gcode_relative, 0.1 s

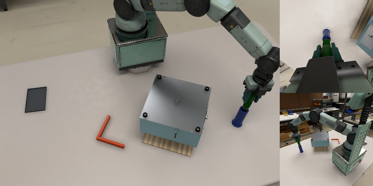R 521 344 193, 0 0 -100, -22 -97 0, 34. Camera 1046 -285 1085, -60 17 -78, 27 96 0

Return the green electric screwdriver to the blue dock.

G91 G1 X-0.1 Y-0.2 Z-3.8 A0.0 B0.0 C0.0 S0.0
